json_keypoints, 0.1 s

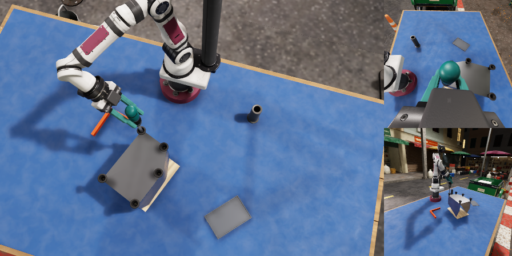R 287 -40 336, 9 64 -76, 99 -15 0, 34. Camera 560 228 1307, -29 -10 -95, -29 96 -1
{"arm": {"points": [275.3, -116.4, 427.6, 259.6, -35.6, 336.0, 313.4, -43.7, 335.9]}}

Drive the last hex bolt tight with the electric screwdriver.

{"arm": {"points": [274.9, -116.0, 433.8, 264.3, -36.0, 342.3, 308.3, -42.5, 342.2]}}
